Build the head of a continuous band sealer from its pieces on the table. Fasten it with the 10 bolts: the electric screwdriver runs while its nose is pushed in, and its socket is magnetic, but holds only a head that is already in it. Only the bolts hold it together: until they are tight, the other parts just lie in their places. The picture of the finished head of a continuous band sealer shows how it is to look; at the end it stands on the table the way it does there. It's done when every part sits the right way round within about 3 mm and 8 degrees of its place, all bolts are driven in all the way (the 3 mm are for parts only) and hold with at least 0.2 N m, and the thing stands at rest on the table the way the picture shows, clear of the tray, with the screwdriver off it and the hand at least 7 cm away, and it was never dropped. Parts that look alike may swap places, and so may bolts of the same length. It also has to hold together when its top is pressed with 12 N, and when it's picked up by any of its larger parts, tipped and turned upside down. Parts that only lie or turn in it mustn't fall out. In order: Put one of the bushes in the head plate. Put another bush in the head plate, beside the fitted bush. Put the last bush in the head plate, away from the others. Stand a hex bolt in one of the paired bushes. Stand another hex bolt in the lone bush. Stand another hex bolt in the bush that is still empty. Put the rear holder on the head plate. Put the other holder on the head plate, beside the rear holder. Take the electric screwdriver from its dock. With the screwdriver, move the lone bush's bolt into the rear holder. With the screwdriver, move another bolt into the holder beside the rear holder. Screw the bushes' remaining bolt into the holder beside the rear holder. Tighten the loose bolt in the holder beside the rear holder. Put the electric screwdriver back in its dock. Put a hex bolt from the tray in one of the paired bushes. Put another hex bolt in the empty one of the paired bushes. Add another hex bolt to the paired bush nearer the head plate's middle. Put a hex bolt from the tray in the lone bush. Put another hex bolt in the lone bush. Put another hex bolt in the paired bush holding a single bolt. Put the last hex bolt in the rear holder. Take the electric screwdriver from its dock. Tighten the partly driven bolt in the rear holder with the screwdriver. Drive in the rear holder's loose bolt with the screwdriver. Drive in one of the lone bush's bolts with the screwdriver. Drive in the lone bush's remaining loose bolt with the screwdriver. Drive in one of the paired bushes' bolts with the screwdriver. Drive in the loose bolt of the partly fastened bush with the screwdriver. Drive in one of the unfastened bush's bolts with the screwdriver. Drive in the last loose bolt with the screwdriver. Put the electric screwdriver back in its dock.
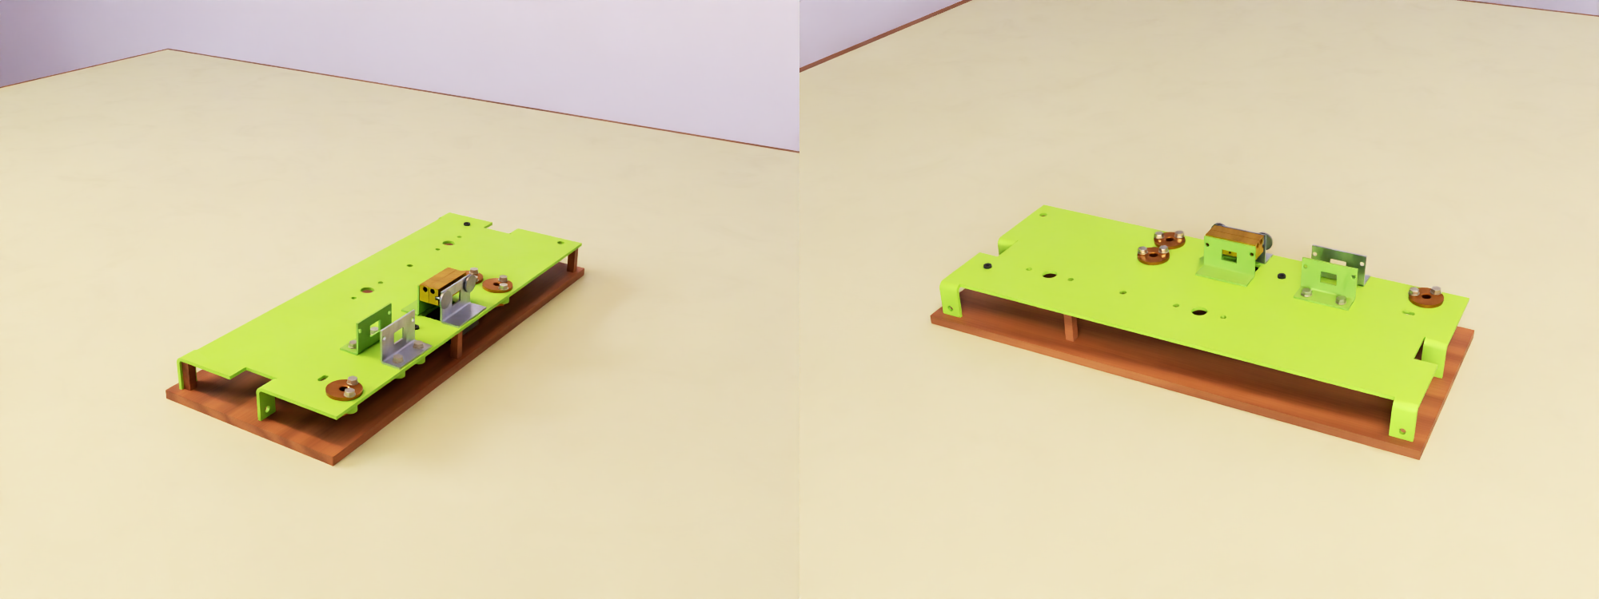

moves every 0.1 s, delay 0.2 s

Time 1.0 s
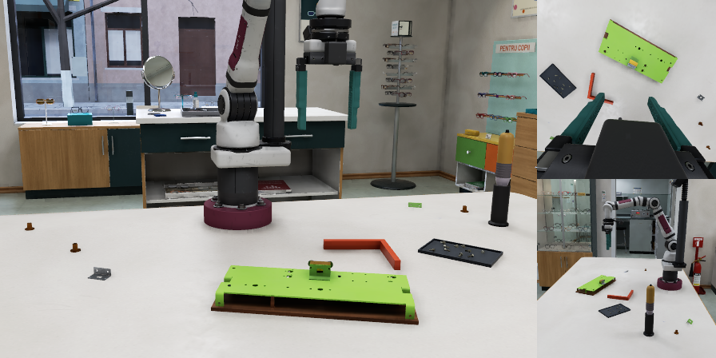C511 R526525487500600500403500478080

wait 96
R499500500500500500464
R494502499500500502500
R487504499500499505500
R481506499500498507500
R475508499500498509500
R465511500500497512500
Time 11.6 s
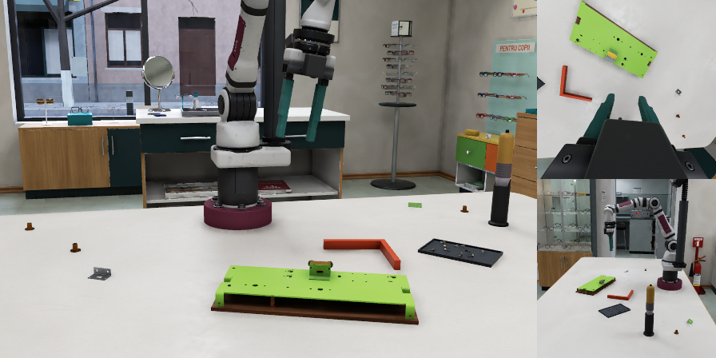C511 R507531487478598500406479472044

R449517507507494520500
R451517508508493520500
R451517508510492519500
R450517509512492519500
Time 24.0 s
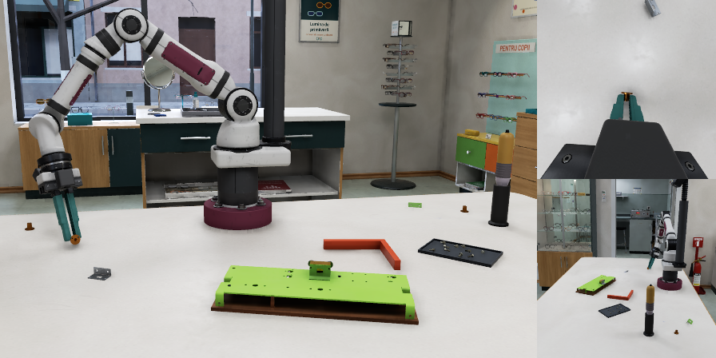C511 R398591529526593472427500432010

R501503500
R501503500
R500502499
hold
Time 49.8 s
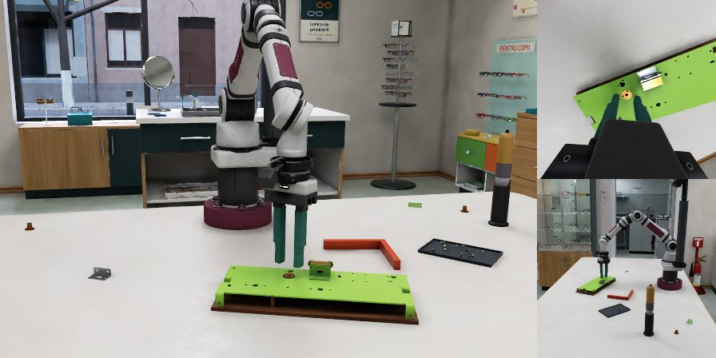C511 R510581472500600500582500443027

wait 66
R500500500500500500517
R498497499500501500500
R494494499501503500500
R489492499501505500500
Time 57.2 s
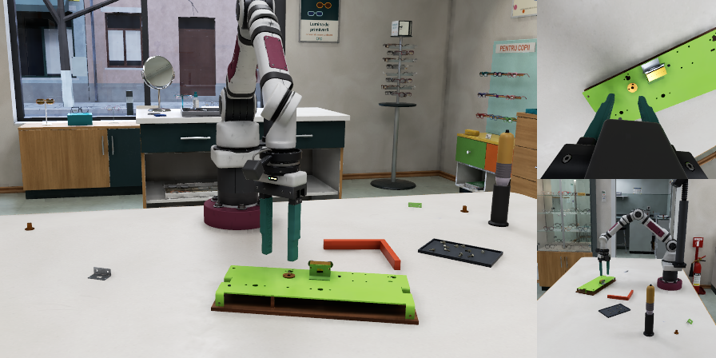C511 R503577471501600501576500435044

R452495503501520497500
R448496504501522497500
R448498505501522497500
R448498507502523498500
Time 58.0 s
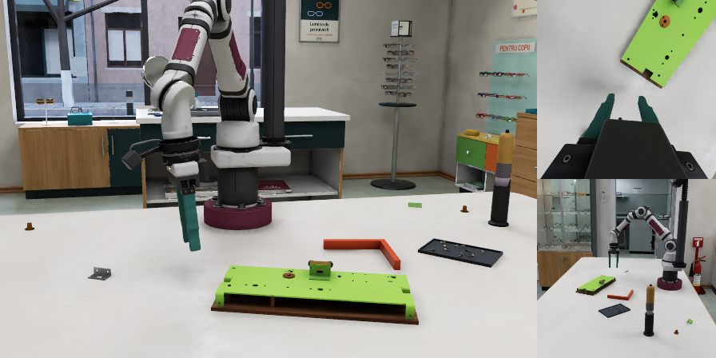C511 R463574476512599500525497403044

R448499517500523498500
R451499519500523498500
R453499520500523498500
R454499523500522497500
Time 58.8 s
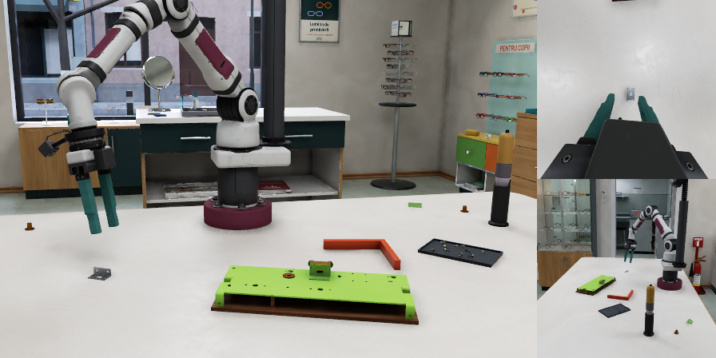C511 R424573492519598490464497407044

R457498531499522498500
R458500532499522498500
R460503533499522498500
R461503535498522498500
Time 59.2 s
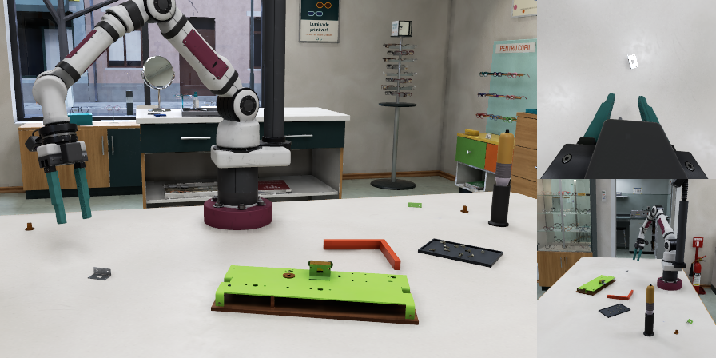C511 R404572506518596481433497425044

R460501537498522499500
R461500539498522499500
R463500539498521498500
R466502541498521498500
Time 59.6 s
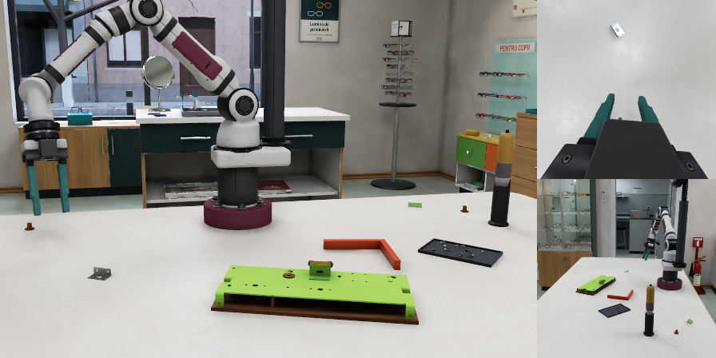C511 R388573521513595472413497450044

R468503544498521499500
R470504546498521499500
R470504547498520499500
R472504547498520499500
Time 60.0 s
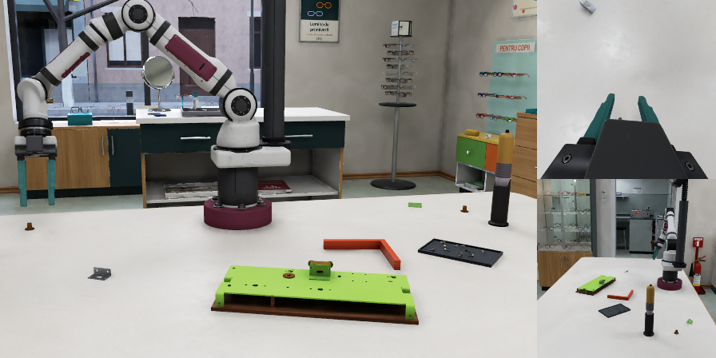C511 R375574539507593465402499478044

R475504546498519500500
R480505539498517500500
R485508529499512500500
R490510517499507500500
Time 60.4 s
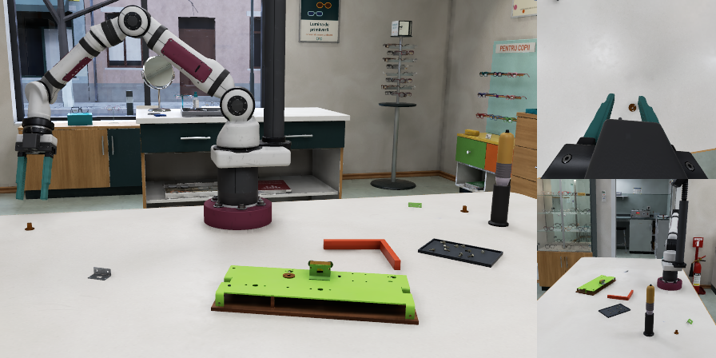C511 R365575558498592460400500505044

R494511509500504500500
R497509504
R499506502500502500500
R500504501
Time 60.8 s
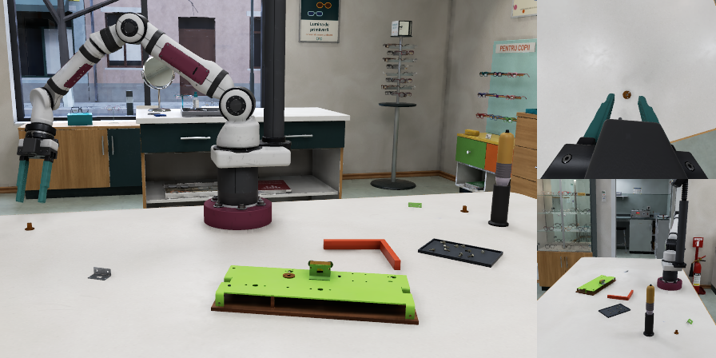C511 R362579562496591459401501512044

hold
hold
hold
hold
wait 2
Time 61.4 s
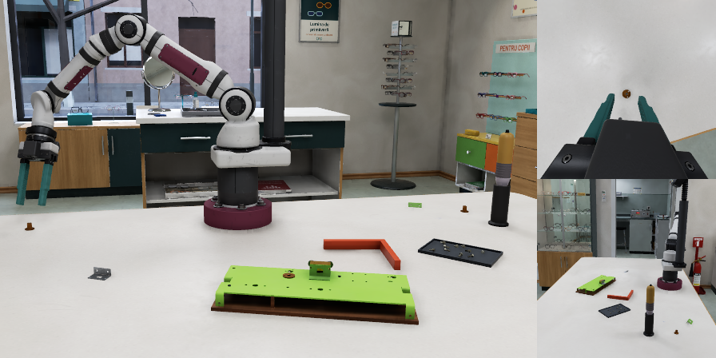C511 R362580563495591459401501513044

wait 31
R500500500500500500491
R500500500500502500500
R500500500501506500500
R501500499501509500500
R501500499500511500500
R501500499500515500500
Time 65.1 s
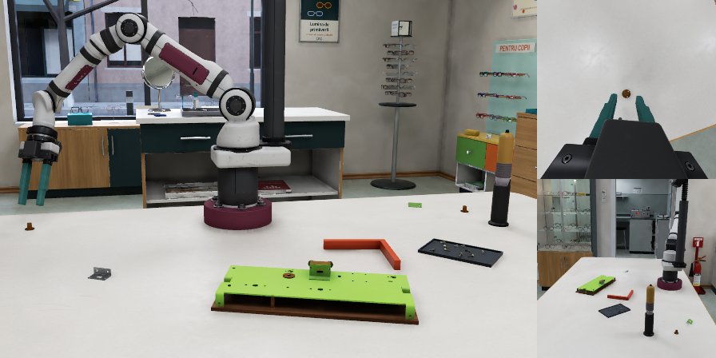C511 R362580563492592461402501520035

R501500498501520500500
R501500498501525500500
R501500498500528500500
R501501499500525500500
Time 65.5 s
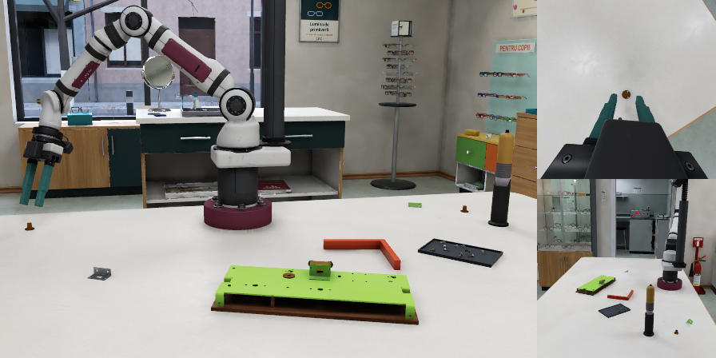C511 R362580562482592465411500546035

R501503499500519500500
R500507499500512501500
R500509499500507501500
R500509500500503500500
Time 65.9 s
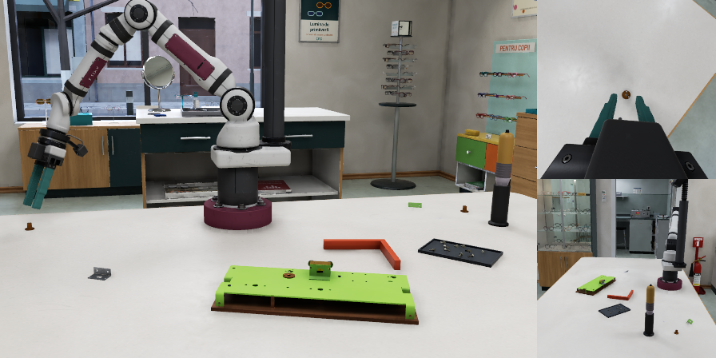C511 R362582561472592471428500570035

R501507500500502500500
R501504500
hold
hold
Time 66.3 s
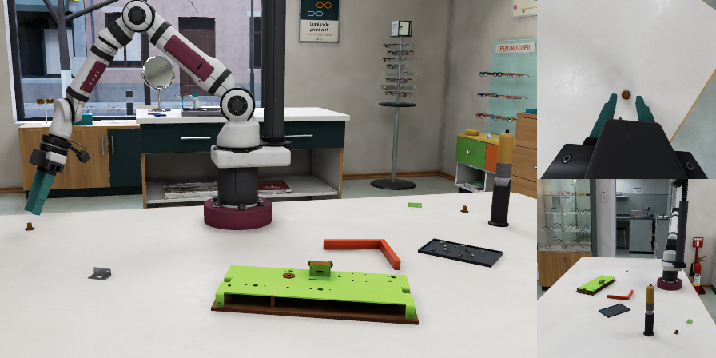C511 R363585561470591472431500573035

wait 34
R500501500500499500487
R499504500
R498506499500498500500
R498508499500498500500
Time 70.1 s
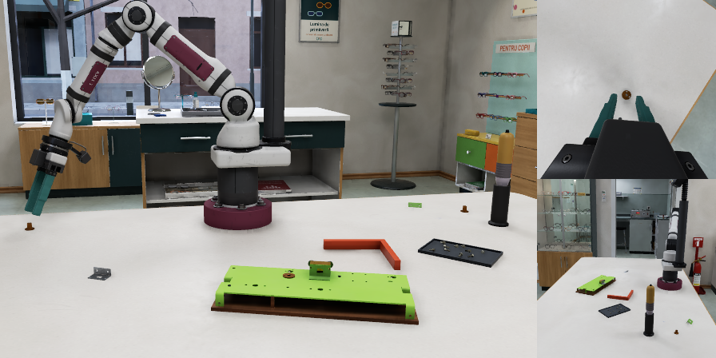C511 R362585561471591472431500572027

R498509499499498500500
R498509499
R499509498500499500500
R499507498
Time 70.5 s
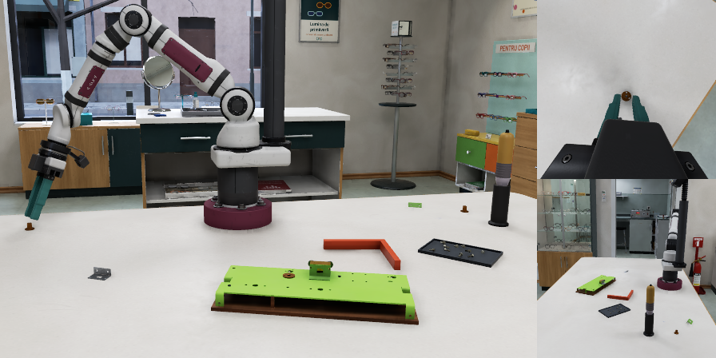C511 R362588561471591471429500570022

R499505499
R499504500
R500503499
R500502499
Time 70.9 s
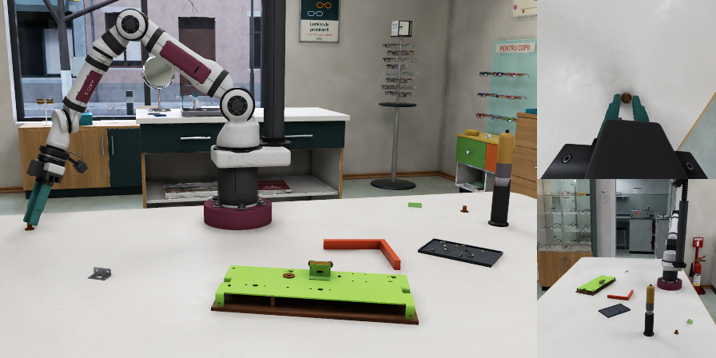C511 R361591560472591471428500570022

R500502499
hold
hold
R499500500500500500479
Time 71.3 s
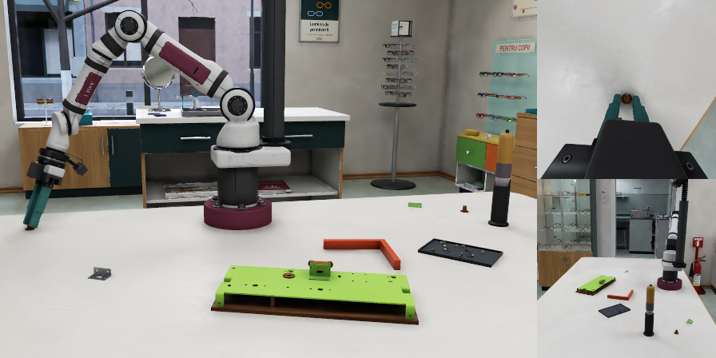C511 R361592560472591471428500570022

hold
hold
hold
hold
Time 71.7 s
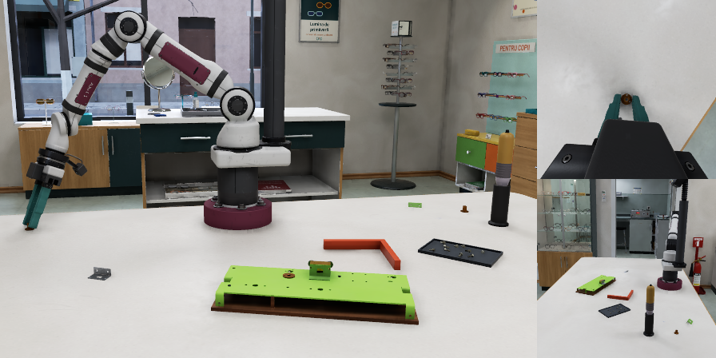C511 R361592560472591471428500570011

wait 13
R500499500
R500498500
R500497500
R500496500
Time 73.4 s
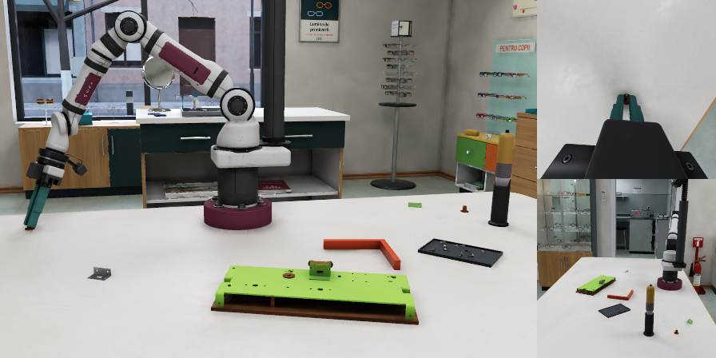C511 R361592560472591471428500570010

R500495500499500499500
R501493500499501499500
R502490498497503497500
R504489496495506495500
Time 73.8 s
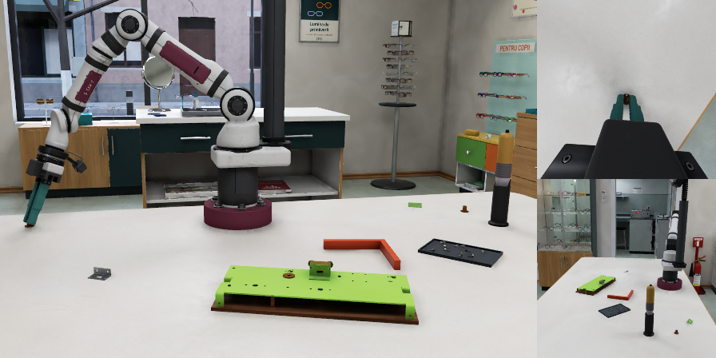C511 R361590560472591470429501570010

R508492493491511489500
R513497491487516484500
R515500490485519481500
R515500489485520479500
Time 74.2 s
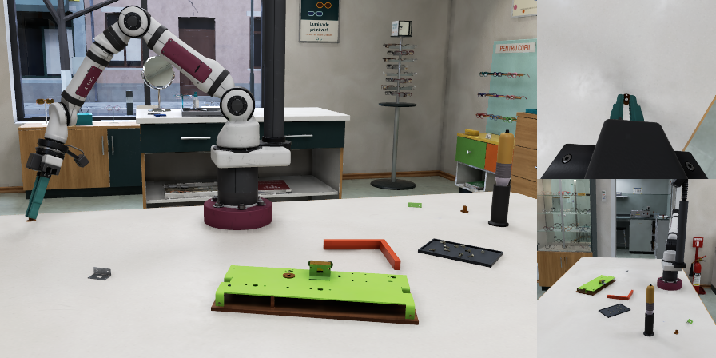C511 R364587557480591463442519579010

R515501489486520477500
R516502490486520476500
R516501490487519476500
R516500490488518475500
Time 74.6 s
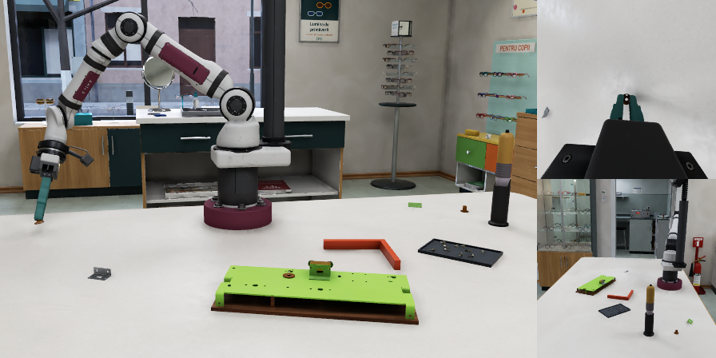C511 R371587553495586449477549584010

R516500490489518474500
R516500489490518473500
R516499489491517472500
R515499490492515472500
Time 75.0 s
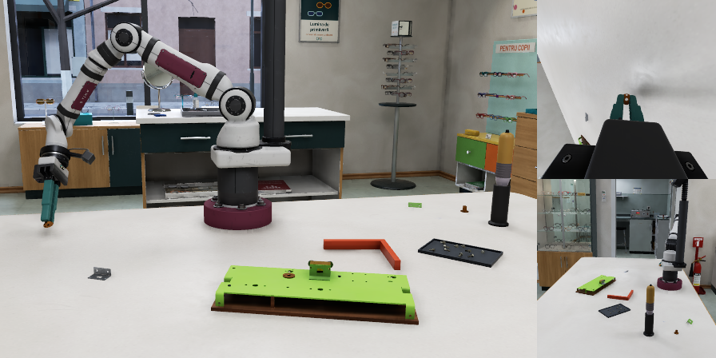C511 R377587549510576435521562576010

R515499491492515471500
R515500492493514471500
R515500492494513470500
R514499492495512470500
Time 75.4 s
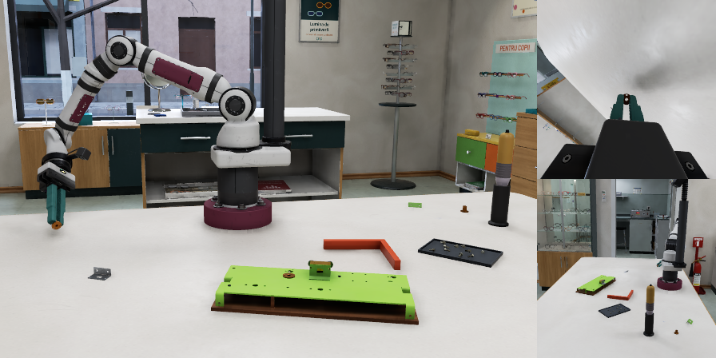C511 R384587545523561424560552560010

R513499491495512469500
R512499492496510470500
R510500493497508475500
R507501494498506481500
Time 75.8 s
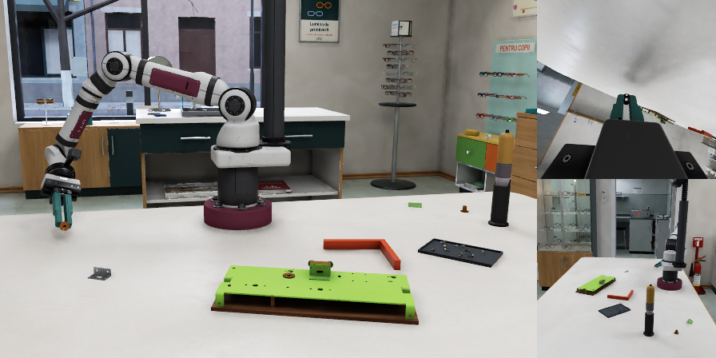C511 R389586542533543416586522546010

R505504496498504486500
R504507499499502490500
R503509500499502494500
R501508500
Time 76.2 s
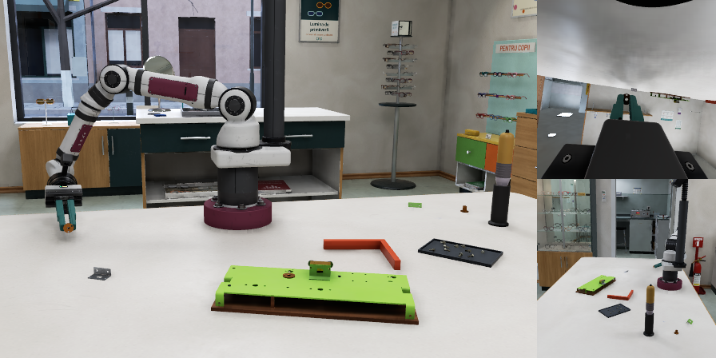C511 R392588540537533413592503540010

R500507500
R500506500501500500500
R500504500
R500503500500500500500
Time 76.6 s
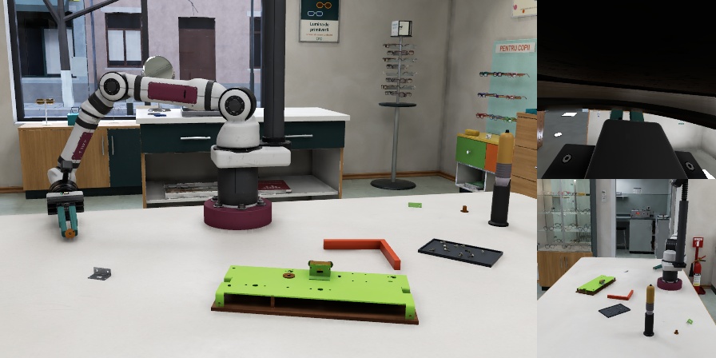C511 R392591540537532413592501539010

R500502500
R500502500
hold
hold
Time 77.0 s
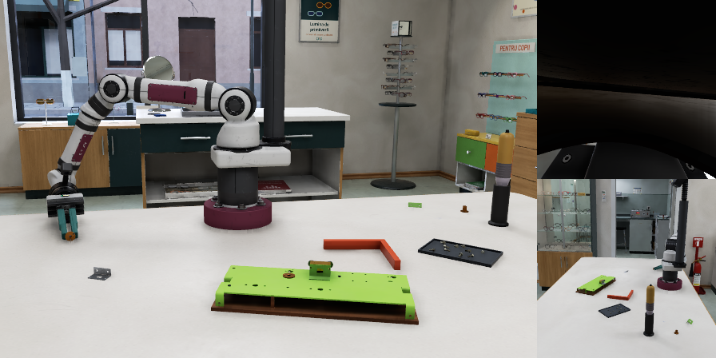C511 R392592540537532413592501539010

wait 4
R500500500500500499515
R500500500500500499512
hold
hold
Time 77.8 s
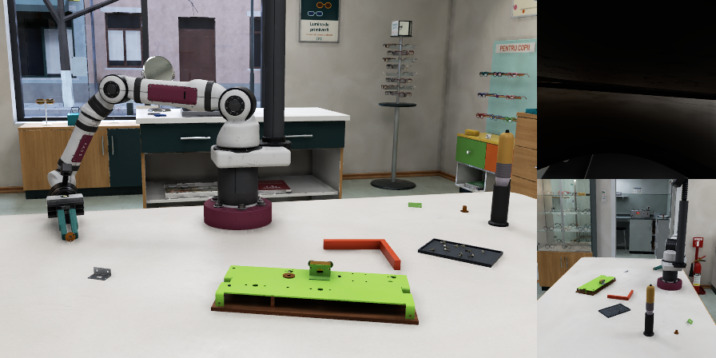C511 R392592540537532413592500539025

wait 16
R500500500500500500519
R499499500
R499498501
R499497502
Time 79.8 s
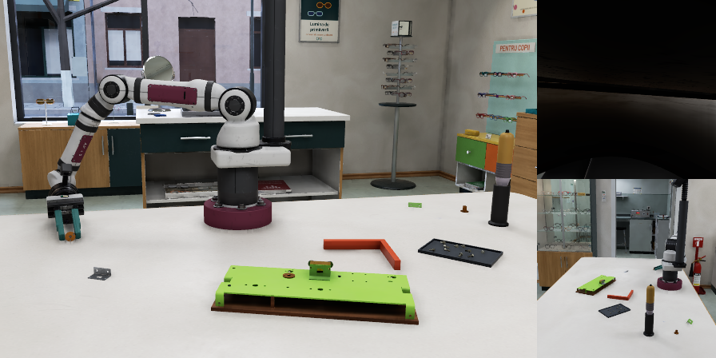C511 R392592540537532413592500539022

R499496502
R498493503
R498490505
R498483507500498502500
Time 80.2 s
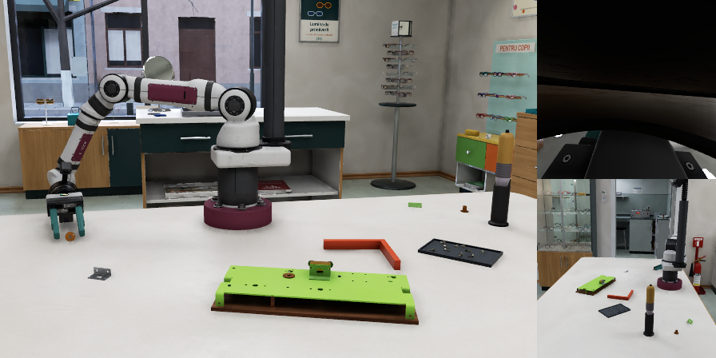C511 R392591541537532413592500539041

R498478507501495504500
R501483504504487509500
R505492499506478515500
R507499497506473517500
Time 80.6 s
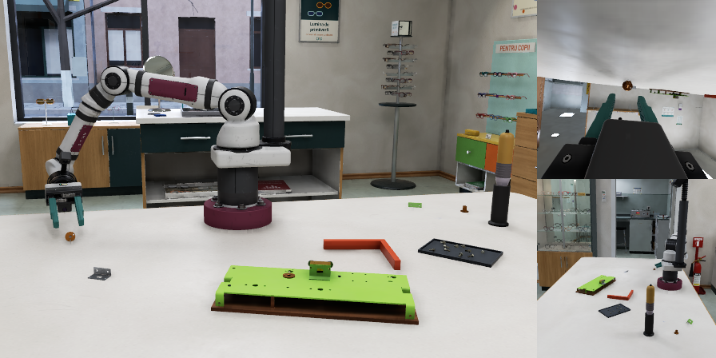C511 R391584543540535415590503543041

R506502497506472517500
R505503498506471517500
R505503499507471516500
R504503499507470515500
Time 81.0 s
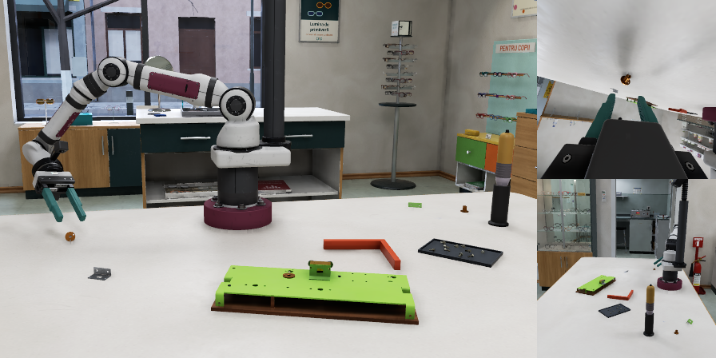C511 R393583543555551434569516570041

R504503498506470514500
R503503498506469512500
R502502499506469511500
R502501499507469510500
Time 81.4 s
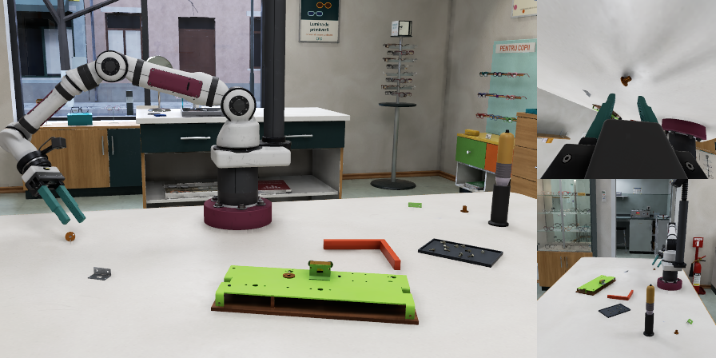C511 R395584542564571470523519595041

R502500499507469509500
R502500498507468507500
R501500498508468506500
R501500498508468505500
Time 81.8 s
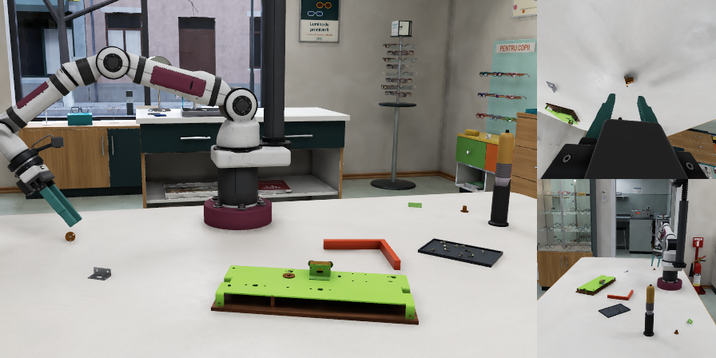C511 R396585541559581506477510597041

R500499499509468503500
R500498499510468502500
R499498498510468501500
R499497497511468500500
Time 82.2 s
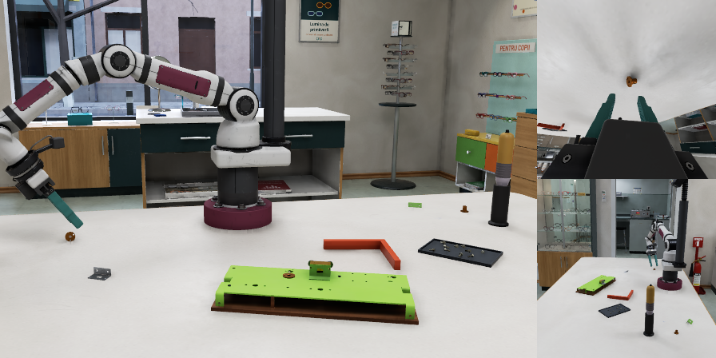C511 R396584541543581540435497576041

R499497497512468499500
R498497496512469499500
R497498496513469498500
R498497496514470497500
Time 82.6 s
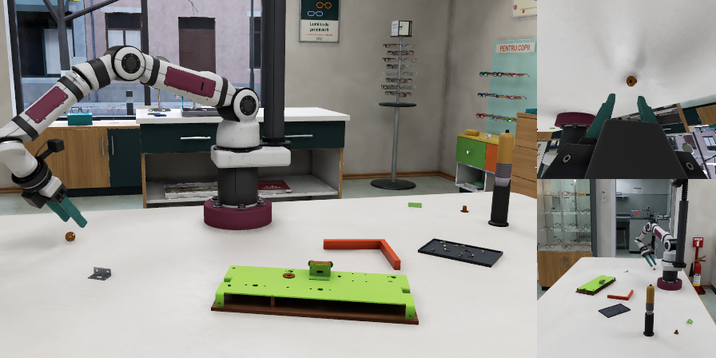C511 R395583539518572567408488538041

R498496496515471496500
R498496495516472496500
R499497494516473496500
R499499494513479496500
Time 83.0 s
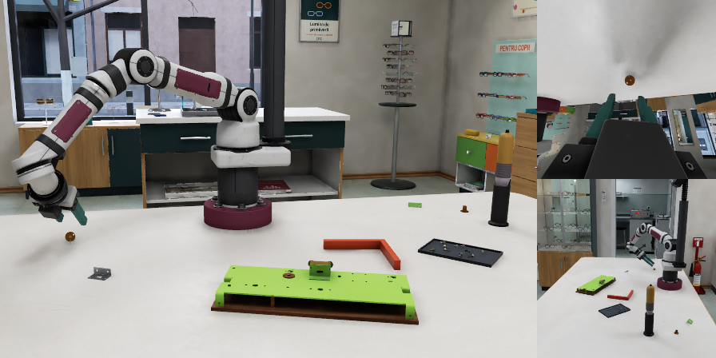C511 R394582538489557582401490494041

R499502495510485497500
R500506497506490498500
R500509499504494499500
R499509500
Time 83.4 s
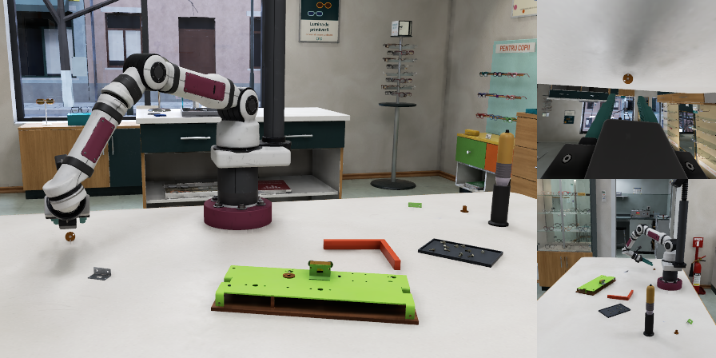C511 R394582536469544584406498467041

R499507500
R500504500500499499500
hold
R500500500500500500500
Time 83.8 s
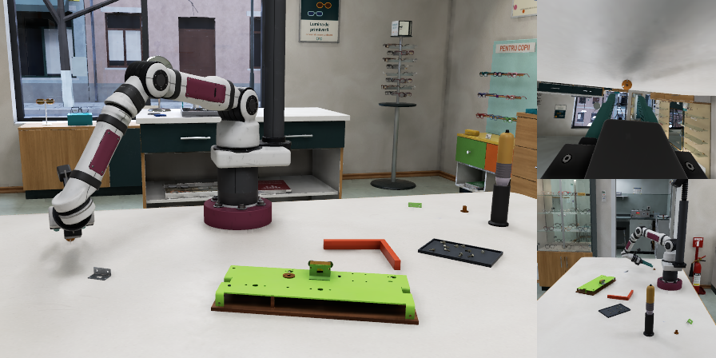C511 R394585535465541584408500462041

hold
hold
hold
hold
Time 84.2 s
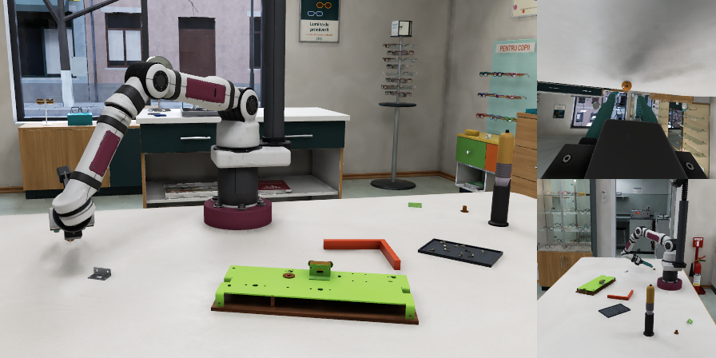C511 R394585535465541584408500461041

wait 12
R500501501500500500492
R499503503500501499500
R499505505500502499500
R498507506500502499500
R498507505500501499500
R498507505500501499500
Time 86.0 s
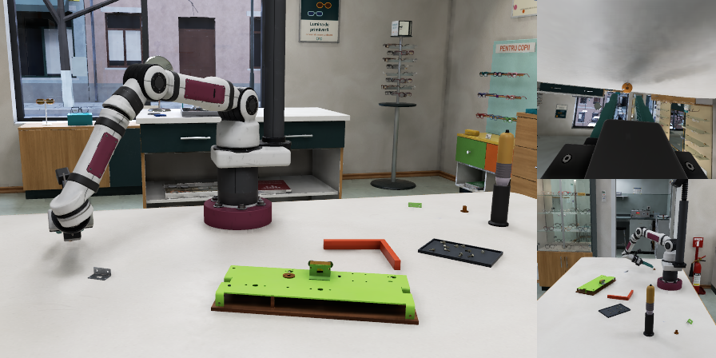C511 R393587537467541585407501463033

R498507505
R498506505
R499505503
R499503502
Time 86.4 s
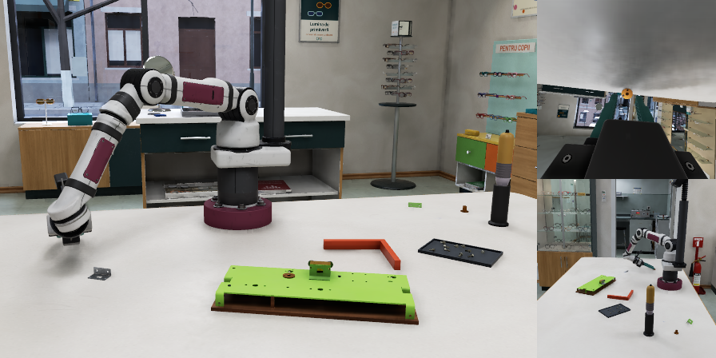C511 R392590539468542585407502464033

R499502502
hold
R500501501
R500501501
